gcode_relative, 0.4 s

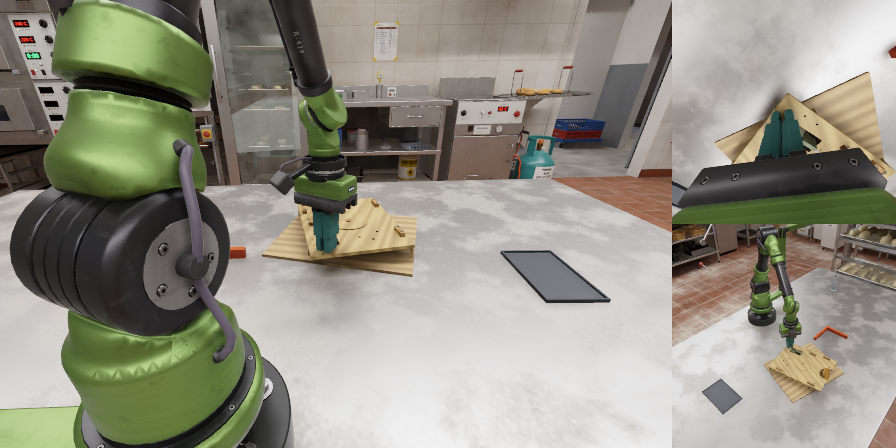R 310 -118 50, 0 0 -100, 55 84 0, 5. Camera -174 -122 314, 90 -2 -43, -3 -100 -1

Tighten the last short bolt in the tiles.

G91 G1 X1.2 Y1.9 Z1.0 A0.0 B0.0 C-13.4 S5.6
